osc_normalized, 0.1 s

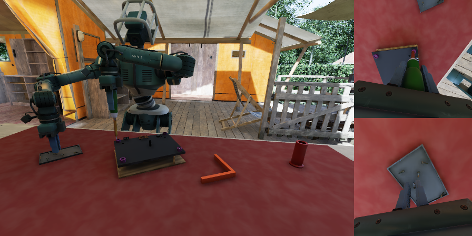R 520 -218 37, 0 1 -100, -91 -42 -1, 13. L 452 14 214, 1 1 -100, -98 -18 -1, 34. Base. Camera 1069 346 370, -95 -11 -30, -12 99 2

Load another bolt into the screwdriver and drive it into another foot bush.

[0.000, 0.000, 0.000, 0.000, 0.000, 0.000, 0.77, -0.006, 0.007, -0.007, 0.000, 0.000, 0.000, 1.00, 0.000, 0.000, 0.000]
